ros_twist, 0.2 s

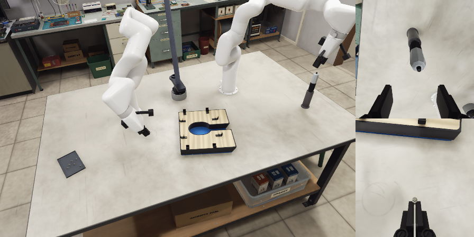R 365 -300 104, 8 45 -89, 98 -18 0, 2. L 383 679 285, -15 -15 -98, 38 -92 8, 62. Camera 1276 -384 923, -74 21 -64, 32 95 -6

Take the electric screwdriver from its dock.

right_twist: {linear: {x: 0.000, y: 0.000, z: 0.000}, angular: {x: 0.00, y: 0.00, z: 0.00}}
right_gripper: {position: 0.000}
left_twist: {linear: {x: 0.023, y: -0.017, z: -0.003}, angular: {x: 0.23, y: -0.40, z: -1.43}}
left_gripper: {position: 0.062}
